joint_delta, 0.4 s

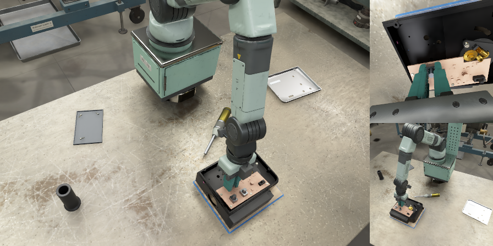R joints 7 49 -5 108 3 12 -10, 490 -133 88, 17 -8 -98, 4 100 -8, 15. Camera 662 -489 829, -46 40 -80, 57 82 8

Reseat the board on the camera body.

R500499500501498499498485
